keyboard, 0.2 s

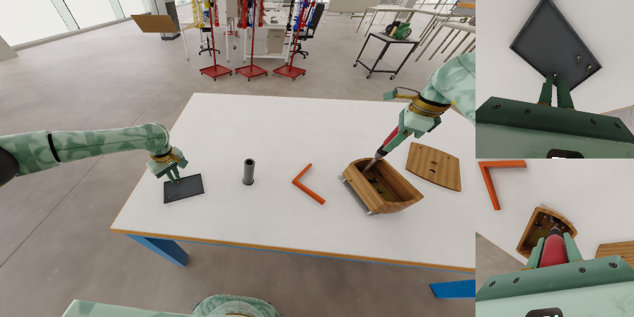R 488 346 378, -1 100 2, 58 0 81, 35. L -244 507 359, 0 100 0, -66 0 -75, 11. Base. Head 6 48. Camera 1299, 0 74 67, 100 0 0

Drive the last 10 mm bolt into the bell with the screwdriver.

R> x10 L> d3 f3 s2 e1
